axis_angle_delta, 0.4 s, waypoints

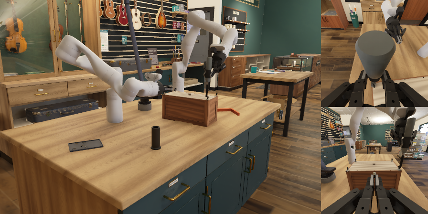R 416 -255 239, -9 99 -11, 100 9 0, 3. L 543 -55 309, -3 -76 -64, -100 0 4, 30. Camera 1226 -1304 464, -62 75 -24, 77 64 1

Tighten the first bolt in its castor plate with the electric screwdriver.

right position: 0.0 0.0 0.0; rotation: -0.99 0.02 0.12 0.1; gripper: 0.3
left position: -0.6 0.3 0.0; rotation: -0.09 -1.00 0.00 2.1; gripper: 0.0
